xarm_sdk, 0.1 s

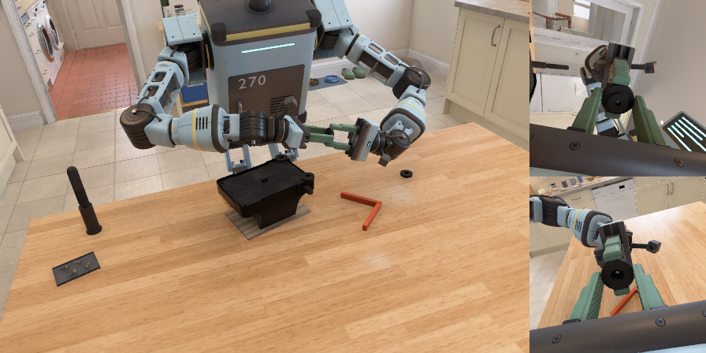R 474 48 1036, 1 95 -31, 100 -1 0, 39. L 474 67 1030, -1 -94 34, -1 34 94, 39. Base. Camera 1404 -366 1550, -82 21 -53, 29 95 -7
right.set_servo_cartesian([474.4, 47.7, 1035.9, 179.7, -72.0, 89.6])
right.set_gripper_position(304)
left.set_servo_cartesian([474.4, 66.8, 1030.5, 70.0, -0.6, -0.5])
left.set_gripper_position(303)
base.move(0.0, 0.0, 0.0)

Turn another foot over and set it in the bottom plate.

right.set_servo_cartesian([473.8, 47.8, 1036.1, 179.8, -72.1, 89.6])
right.set_gripper_position(228)
left.set_servo_cartesian([475.0, 67.0, 1030.3, 70.0, -0.1, 0.0])
left.set_gripper_position(434)
base.move(0.0, 0.1, 0.0)
